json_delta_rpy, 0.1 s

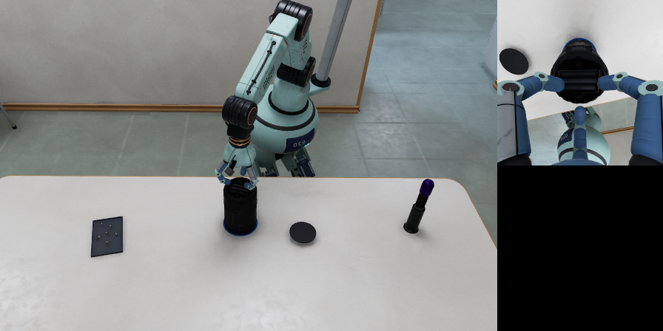R 293 -456 195, 0 -1 -100, -98 -18 0, 50, tips 0 -32 135, 29 17 137, -29 17 137. Base. Camera 1106 -959 1109, -62 41 -66, 54 84 1

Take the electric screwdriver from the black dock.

{"arm": {"position": {"x": 0.3, "y": 0.2, "z": 1.1}, "grip": 0.52}}
